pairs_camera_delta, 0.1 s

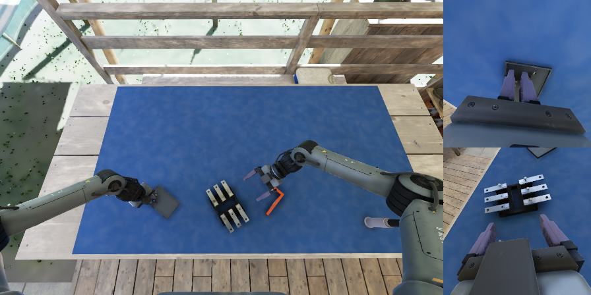R 141 181 786, -64 60 48, -50 -80 33, 94. L -341 246 848, 7 42 91, 62 -73 29, 15. Base. Head 0 68. Camera 904, 0 -37 -93

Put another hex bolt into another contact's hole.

R: position x=+0 y=+0 z=+0 | L: position x=+0 y=+3 z=+7 rotation rx=+0.0 ry=+0.0 rz=-0.1
